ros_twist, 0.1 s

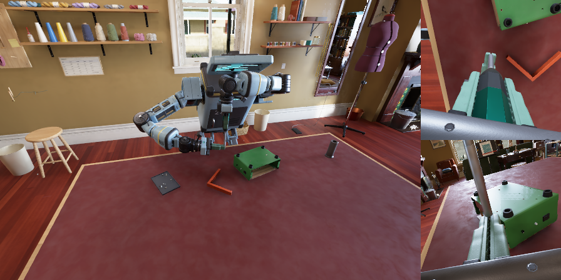R 422 -131 124, 20 98 -9, 98 -20 0, 2. L 424 -123 261, 0 0 -100, 97 -25 0, 31. Base. Camera 1260 -399 688, -84 20 -51, 23 97 0

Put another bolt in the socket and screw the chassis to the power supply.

right_twist: {linear: {x: 0.000, y: 0.000, z: 0.000}, angular: {x: 0.00, y: 0.00, z: 0.00}}
right_gripper: {position: 0.000}
left_twist: {linear: {x: 0.003, y: 0.003, z: 0.003}, angular: {x: -0.03, y: 0.00, z: 1.67}}
left_gripper: {position: 0.015}
cmd_vel: {linear: {x: 0.000, y: 0.000}, angular: {z: 0.00}}
